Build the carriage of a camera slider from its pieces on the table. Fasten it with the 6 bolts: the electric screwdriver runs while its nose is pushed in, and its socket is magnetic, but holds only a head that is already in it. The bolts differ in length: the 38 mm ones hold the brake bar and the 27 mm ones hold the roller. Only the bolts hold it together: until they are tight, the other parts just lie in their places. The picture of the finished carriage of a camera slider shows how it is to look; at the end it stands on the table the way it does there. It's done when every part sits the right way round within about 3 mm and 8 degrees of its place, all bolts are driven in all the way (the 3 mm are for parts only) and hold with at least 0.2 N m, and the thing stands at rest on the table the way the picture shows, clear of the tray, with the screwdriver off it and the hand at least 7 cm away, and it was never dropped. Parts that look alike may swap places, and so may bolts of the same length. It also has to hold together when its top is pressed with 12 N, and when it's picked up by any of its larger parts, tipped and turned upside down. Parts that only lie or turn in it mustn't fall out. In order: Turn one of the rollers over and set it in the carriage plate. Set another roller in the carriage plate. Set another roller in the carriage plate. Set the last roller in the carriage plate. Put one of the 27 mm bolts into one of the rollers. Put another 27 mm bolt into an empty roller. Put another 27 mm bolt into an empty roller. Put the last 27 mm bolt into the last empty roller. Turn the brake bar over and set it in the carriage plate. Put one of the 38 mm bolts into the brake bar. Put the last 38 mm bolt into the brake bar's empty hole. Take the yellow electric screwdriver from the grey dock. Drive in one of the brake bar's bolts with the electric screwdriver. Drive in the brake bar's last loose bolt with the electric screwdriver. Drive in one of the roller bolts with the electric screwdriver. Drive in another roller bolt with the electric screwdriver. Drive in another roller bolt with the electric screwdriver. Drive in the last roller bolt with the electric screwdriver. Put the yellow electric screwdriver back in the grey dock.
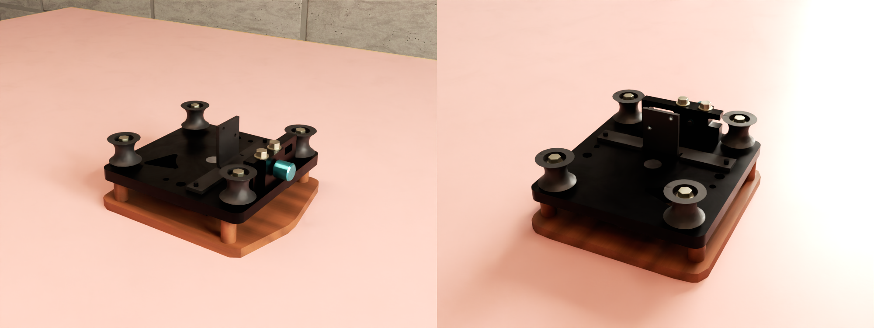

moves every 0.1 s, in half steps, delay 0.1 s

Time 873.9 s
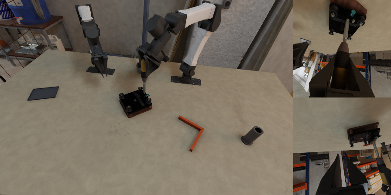C546 R447623405538562431588500548016 L498606388440570462553499415034

hold
hold
hold
hold
hold
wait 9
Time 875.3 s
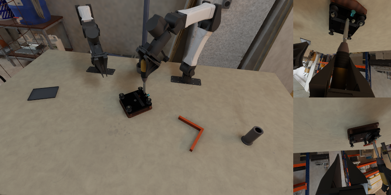C546 R447623405538562431588500548016 L498606388440570462553499415034

hold
hold
hold
hold
hold
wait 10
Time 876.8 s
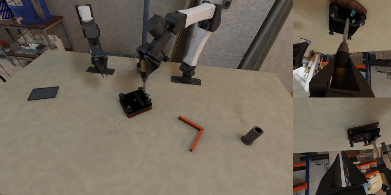C546 R447623405538562431588500548016 L498606388440570462553499415034

hold
hold
hold
R498496494496500501500
hold
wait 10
